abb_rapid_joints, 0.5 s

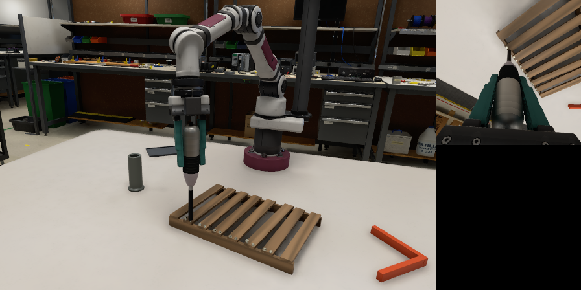R joints 14 43 67 -11 74 -74, 525 -97 183, 16 11 -98, -58 82 0, 36. Camera 1126 136 428, -91 -27 -31, -29 96 3
MoveAbsJ [14.4,43.2,66.6,-11.1,74.3,-74.2], vmax, fine, tool0;
g_MoveTo 35.8;

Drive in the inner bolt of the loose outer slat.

MoveAbsJ [14.3,43.4,66.5,-11.5,74.2,-73.9], vmax, fine, tool0;
g_MoveTo 25.8;
